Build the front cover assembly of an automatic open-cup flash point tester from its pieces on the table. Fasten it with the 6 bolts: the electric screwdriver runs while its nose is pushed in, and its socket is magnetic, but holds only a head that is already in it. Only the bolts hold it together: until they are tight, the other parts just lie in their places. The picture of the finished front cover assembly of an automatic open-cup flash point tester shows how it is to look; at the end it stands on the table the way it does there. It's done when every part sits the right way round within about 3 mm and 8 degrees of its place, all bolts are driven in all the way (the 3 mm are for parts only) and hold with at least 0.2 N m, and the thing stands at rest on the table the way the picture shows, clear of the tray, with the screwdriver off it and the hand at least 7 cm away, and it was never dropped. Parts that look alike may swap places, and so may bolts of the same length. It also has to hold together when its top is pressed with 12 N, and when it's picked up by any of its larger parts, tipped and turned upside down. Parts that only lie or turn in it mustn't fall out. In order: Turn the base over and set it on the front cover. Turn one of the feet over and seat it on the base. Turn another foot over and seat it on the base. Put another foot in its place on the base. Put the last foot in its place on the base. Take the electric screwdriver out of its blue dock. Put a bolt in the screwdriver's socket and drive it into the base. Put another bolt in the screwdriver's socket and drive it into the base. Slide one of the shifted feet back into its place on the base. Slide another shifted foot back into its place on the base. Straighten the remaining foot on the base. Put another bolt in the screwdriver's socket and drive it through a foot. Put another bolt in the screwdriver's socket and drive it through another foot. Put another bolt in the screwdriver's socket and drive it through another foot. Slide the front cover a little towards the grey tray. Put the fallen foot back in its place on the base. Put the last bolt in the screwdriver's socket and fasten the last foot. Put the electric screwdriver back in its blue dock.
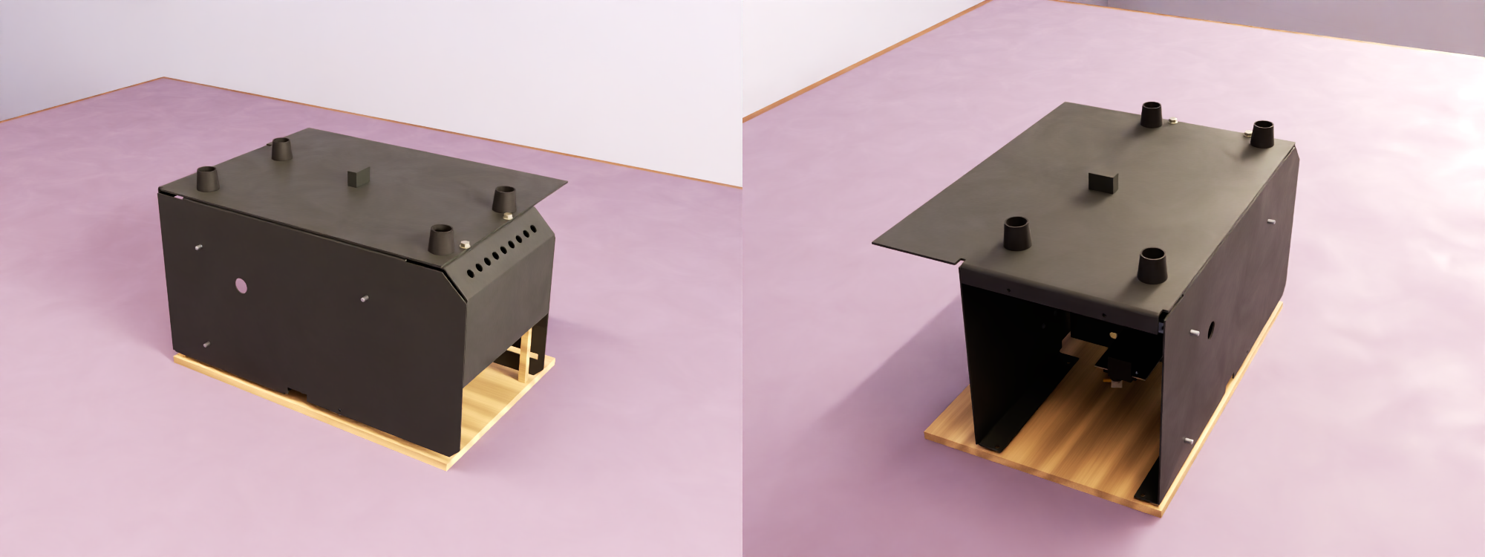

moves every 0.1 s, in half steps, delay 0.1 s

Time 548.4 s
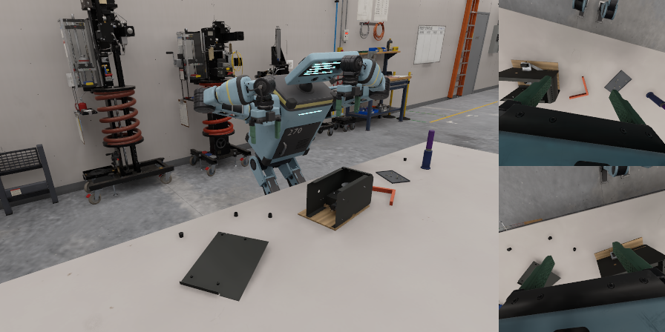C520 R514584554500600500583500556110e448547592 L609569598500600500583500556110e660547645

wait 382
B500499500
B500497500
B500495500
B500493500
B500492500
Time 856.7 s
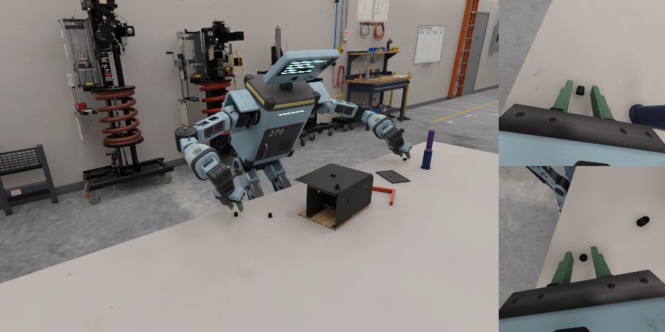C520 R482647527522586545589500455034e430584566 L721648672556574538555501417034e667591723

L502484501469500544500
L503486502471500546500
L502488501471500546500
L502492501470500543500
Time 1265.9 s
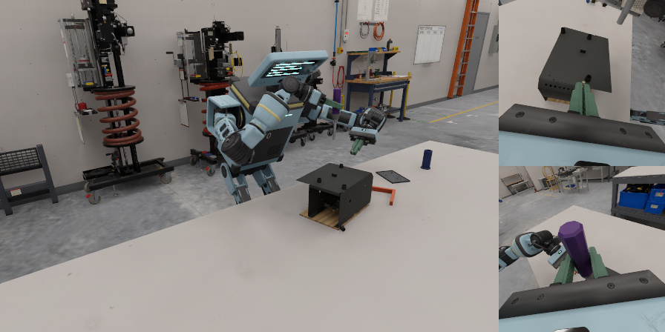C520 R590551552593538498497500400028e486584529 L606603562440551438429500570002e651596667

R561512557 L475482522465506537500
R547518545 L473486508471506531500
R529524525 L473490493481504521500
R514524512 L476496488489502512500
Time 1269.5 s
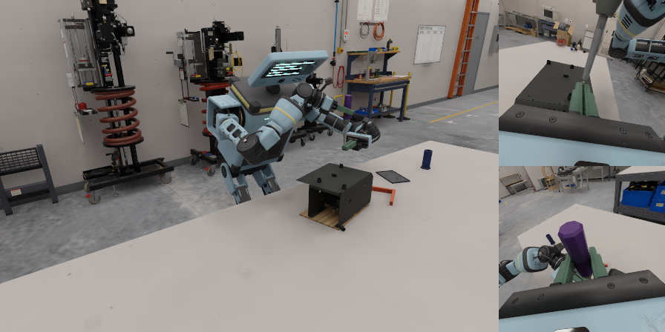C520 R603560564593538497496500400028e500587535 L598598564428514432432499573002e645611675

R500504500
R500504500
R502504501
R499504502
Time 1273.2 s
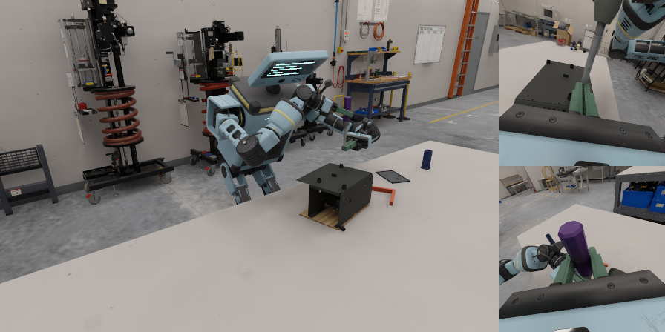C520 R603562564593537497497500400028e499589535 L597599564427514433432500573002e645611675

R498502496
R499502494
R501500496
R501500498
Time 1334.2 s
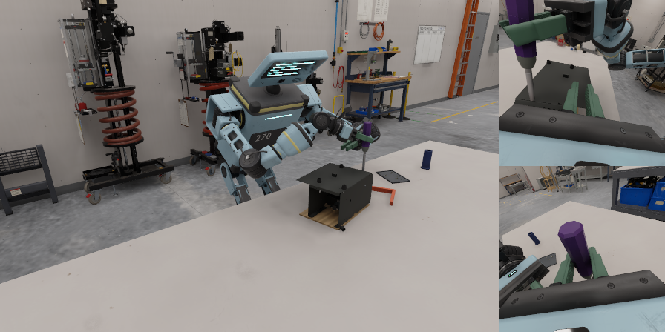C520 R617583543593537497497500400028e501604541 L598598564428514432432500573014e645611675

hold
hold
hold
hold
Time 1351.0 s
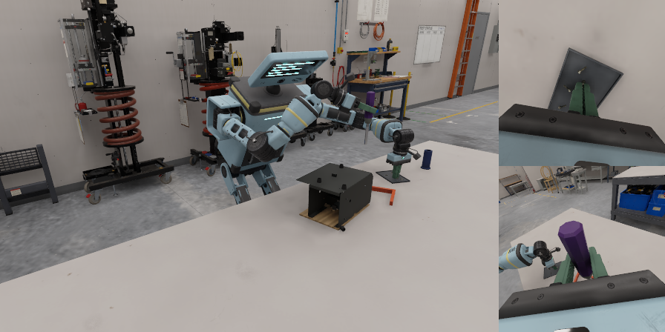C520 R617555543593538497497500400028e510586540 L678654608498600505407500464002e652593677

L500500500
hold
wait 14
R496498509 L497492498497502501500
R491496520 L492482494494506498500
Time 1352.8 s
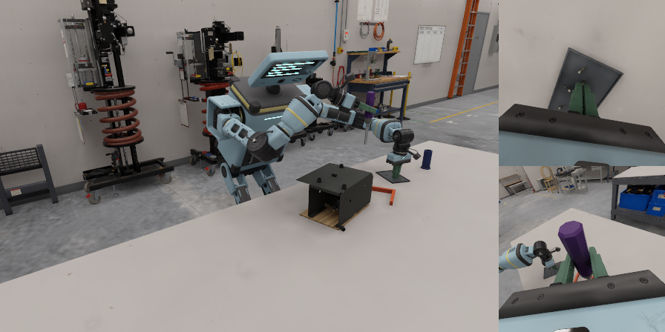C520 R617555543593538497497500400028e510586540 L678654608498600505407500464002e652593677

R482492541 L479466488485514494500
R472490561 L463454479474524492500
R466490577 L447448471466532493500
R465492583 L436446463459536496500
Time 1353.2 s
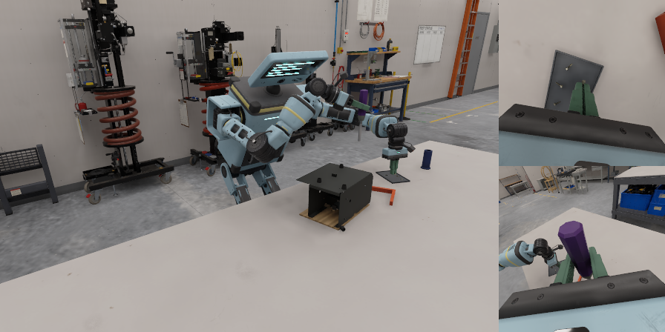C520 R613553554593538497496500400028e509587539 L672645604502599490403500478002e653591683

R468500575 L431446459456538496500
R473510564 L428446457454540500500
R482520544 L426446459456540504500
R490524525 L424446459454540507500
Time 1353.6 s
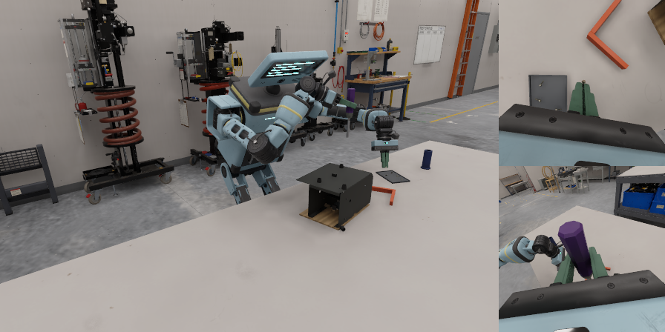C520 R606554569593537497496500400028e510588540 L657634595496591459400499507002e652588694

R496522509 L421446460454540510500
R498512503 L420446461456538514500
R500504500 L419446463457538516500
L419444466457540519500
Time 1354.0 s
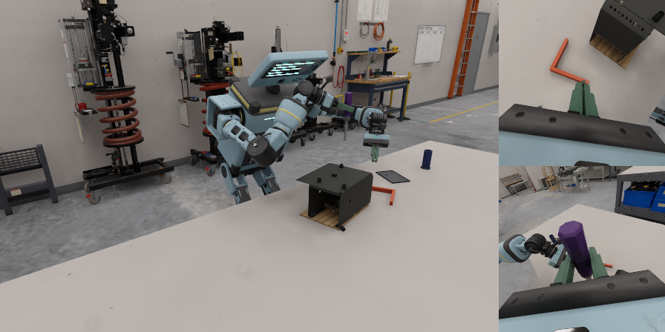C520 R605558571593538497496500400028e509592541 L641623588478575438405499532002e651587699

R500500500 L418444467461540521500e500520483
L415444468461540524500
L417444469463540528500
L420446471467538530500
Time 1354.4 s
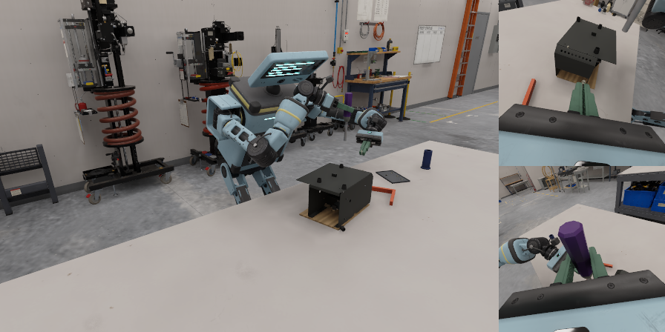C520 R605559571593538497497500400028e509592541 L623611581448548430419499559002e651592696

L424452472471534528500
L429462473476530525500
L442476475485522519500
L459486479492512512500
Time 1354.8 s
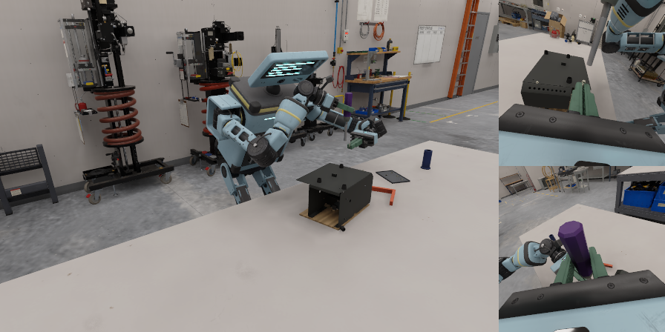C520 R605559571593538497497500400028e509592541 L605600574422518440439500580002e648604684

L474494485497506505500
L486500493
L492502497
hold
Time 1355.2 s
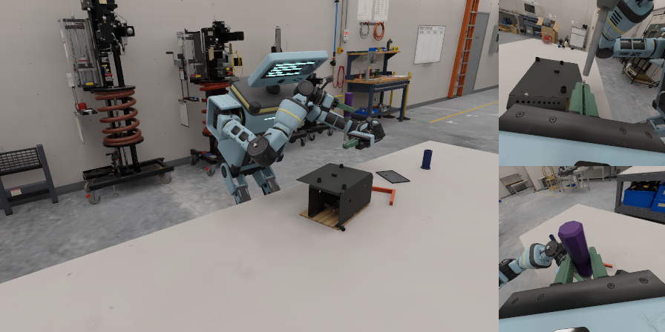C520 R605558571593538497497500400028e509592541 L600599571419513443443499582002e646608678

hold
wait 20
R500500500
R499504502
R499508502
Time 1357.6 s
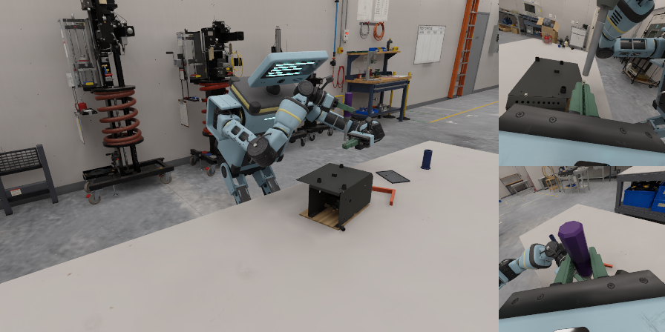C520 R605559571593538497497500400028e509592541 L600599571419514443443499582002e646608678

R499508502
R500508500
R500506500
R500504500
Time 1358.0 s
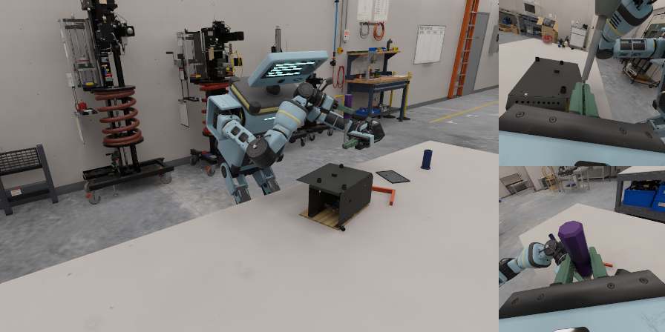C520 R605561571593538497497500400028e509593541 L600599571419514443443499582002e646608678

R499504502
R499504502
hold
R500498500
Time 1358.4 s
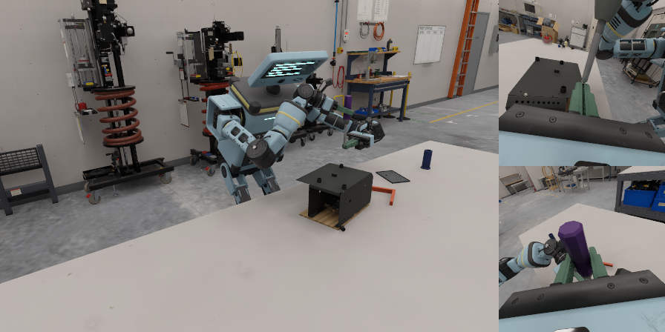C520 R605561571593538497497500400028e508594541 L600599571419514443443499582002e646608678

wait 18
R500500500
hold
R498502499
R499502497
R501502498
hold
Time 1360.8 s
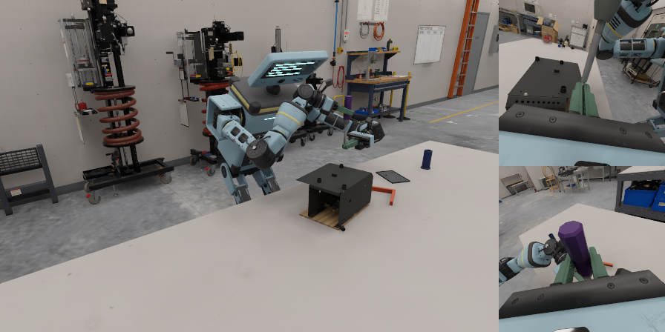C520 R605562571593538497497500400028e508594541 L600599571419514443443499582002e646608678

R502502501
R501502503
R499502502
R497502501
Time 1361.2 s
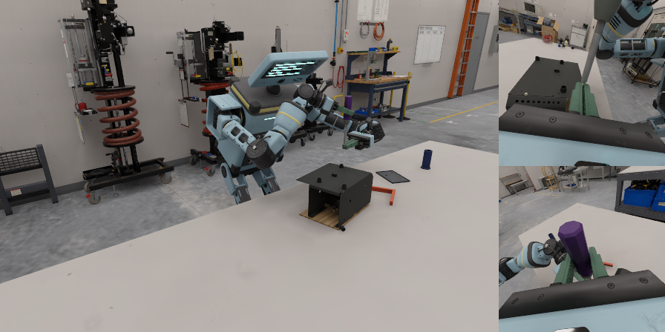C520 R605562571593538497496500400028e508594541 L600599571419514443443499582002e646608678

R496502499
hold
R498502499
R499502497
R502502497
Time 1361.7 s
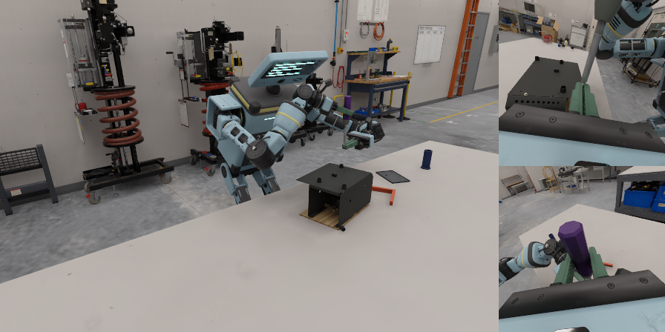C520 R605562571593537497497500400028e508595541 L600599571419514443443499582002e646608677

R504502498
hold
R503502502
R502502504
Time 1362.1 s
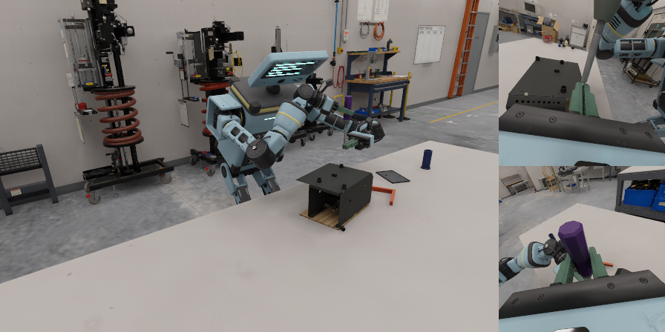C520 R605562571593538497497500400028e508594541 L600599571419514443443499582002e646608678

R499500504
R497500501
hold
hold
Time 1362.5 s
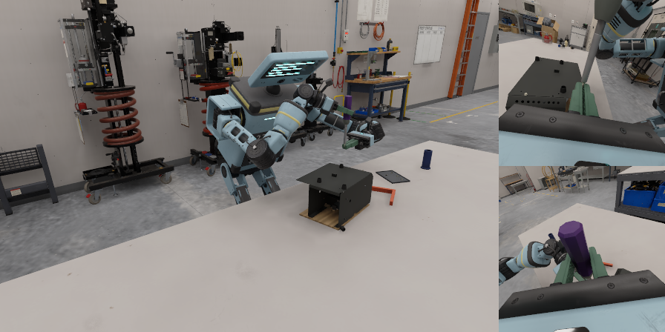C520 R605562571593537497497500400028e508594541 L600599571419514443443499582002e646608678

R500502500
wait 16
R500502500
R500504500
R500508500
R502510501
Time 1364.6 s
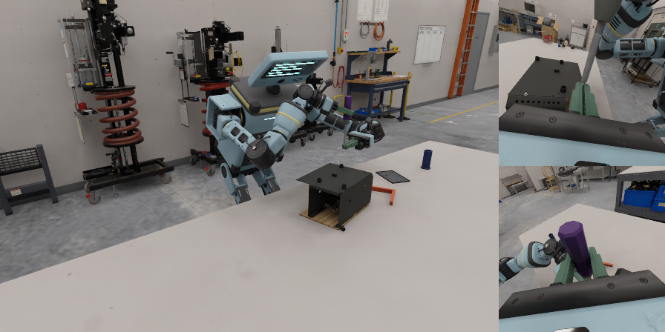C520 R605562571593537497497500400028e508595541 L600599571419514443443499582002e646608678

R502510501
R502510501
R503512499
hold
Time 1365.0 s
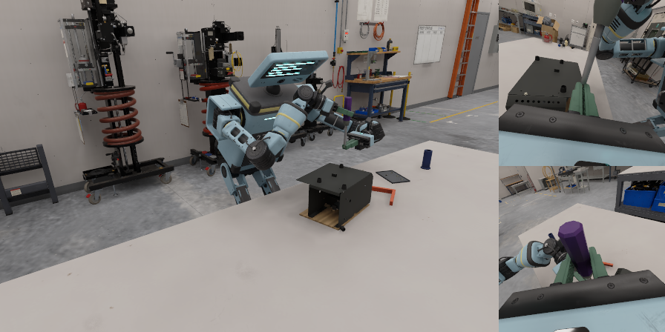C520 R605563571593537497497500400028e508595541 L600599571419514443443499582002e646608678

R503508499
hold
hold
R500506500
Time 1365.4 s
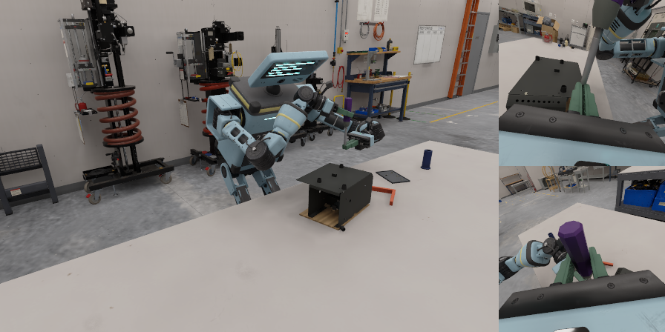C520 R605564571593538497497500400028e508596541 L600599571419514443443499582002e646608678

hold
R501502498
R501496498
R501496498
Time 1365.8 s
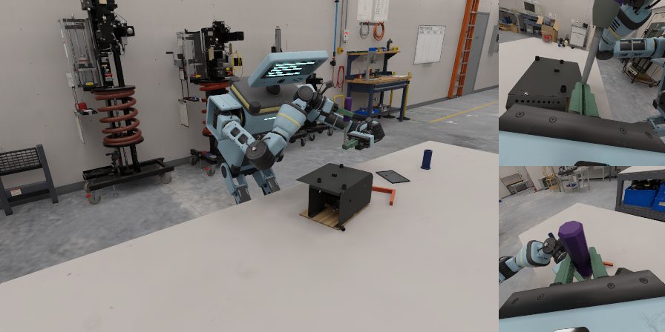C520 R605563571593538497497500400028e508596541 L600599571419514443443499582002e646608678

R501496498
hold
R500500500
hold
hold
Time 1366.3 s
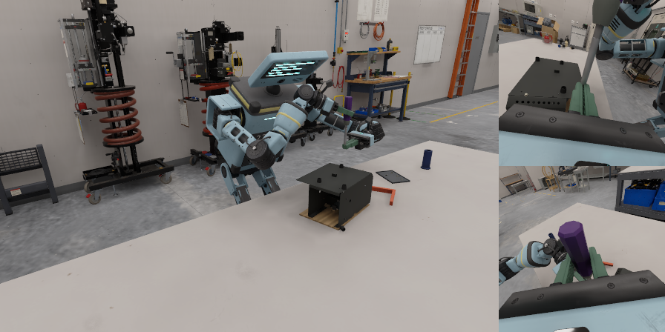C520 R605563571593538497497500400028e508595541 L600599571419514443443499582001e646608677

hold
hold
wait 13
L500500500500500500514
L500500500500500500513
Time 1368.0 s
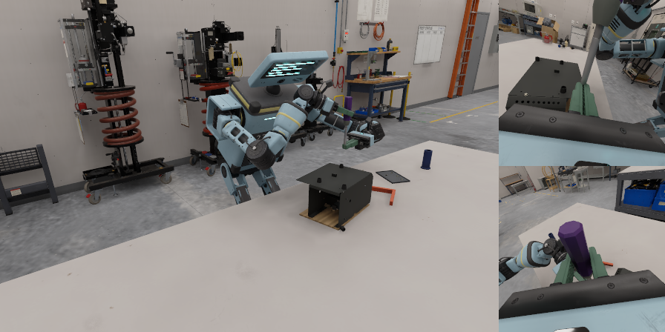C520 R605563571593538497497500400028e508595541 L600599571419514443443499582001e646608678

hold
hold
hold
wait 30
R497498498
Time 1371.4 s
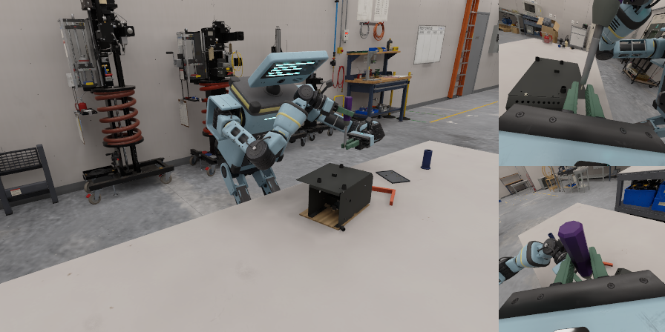C520 R605563571593538497497500400028e508595541 L600599571419514443443499582014e646608678

R493498493
R491502482
R490510469
R495520458
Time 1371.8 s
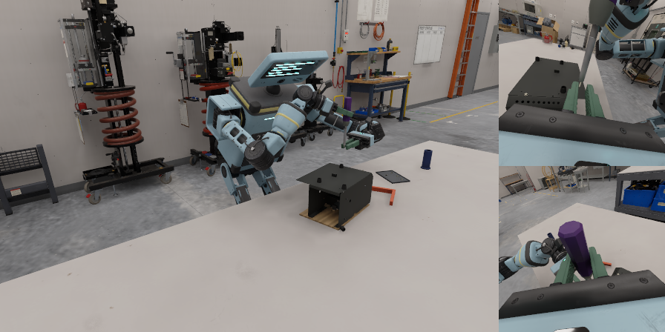C520 R604563568593538497497500400028e507595540 L600599571419514443443499582014e646608678

R504528452
R511532452
R512538458
R509538465
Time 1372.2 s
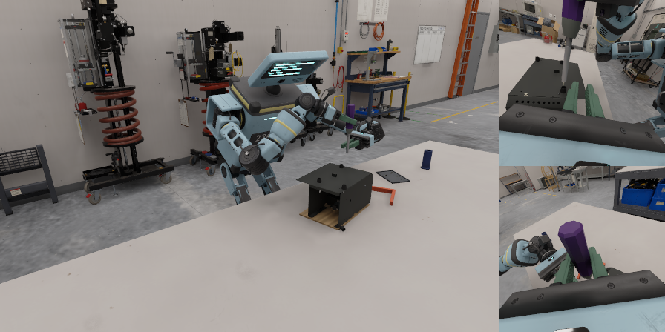C520 R605570558593538497497500400028e501600539 L600599571419514443443499582014e646608678

R505534479
R502528490
R501520496
R498510499
